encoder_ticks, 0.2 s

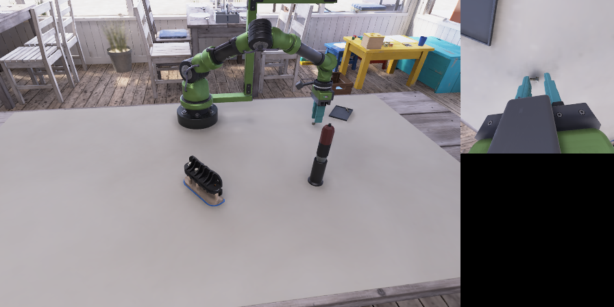R joints -45 56 54 86 -74 76 6, 106 481 36, 7 1 -100, 99 -9 7, 29. Camera 1067 -12 604, -80 11 -60, 13 99 1
1531,2683,2663,3031,1201,2915,2111,29

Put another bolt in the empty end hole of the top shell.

1567,2696,2700,3047,1181,2913,1868,19
